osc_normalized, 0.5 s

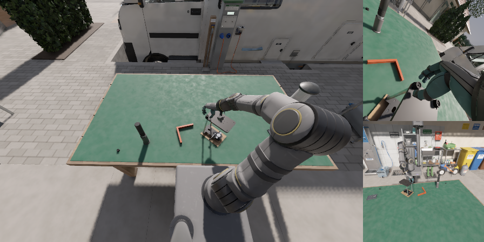R 463 10 212, 2 2 -100, 71 70 3, 29, tips 12 19 105, 20 60 105, 6 60 105. Base. Head 1 55. Camera 12 160 785, 58 1 -82, 2 -100 0

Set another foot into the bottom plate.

[0.006, -0.042, 0.135, 0.000, 0.000, 0.000, 0.29, 0.000, 0.000, 0.000, 0.000, 0.000, 0.000, 0.000, 0.000, 0.000, 0.000, 0.000, 0.000, 0.000, 0.000]
